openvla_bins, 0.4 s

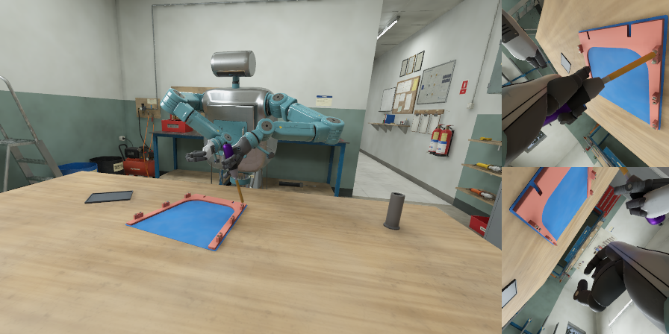R -265 -34 911, -92 23 -30, 36 24 -90, 5, tips 17 32 106, 18 62 108, 6 43 74. L -87 8 761, -29 58 -76, 86 -20 -48, 0, tips 66 -95 79, 21 -31 76, 5 -27 63. Base. Camera 353, 4 -97 -24

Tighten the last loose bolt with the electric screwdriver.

128 128 128 128 128 128 15 128 128 128 128 128 128 128 128 128 150 119 110 139 118 171 0 128 128 128 128 128 128 128 128 128 128 128 128
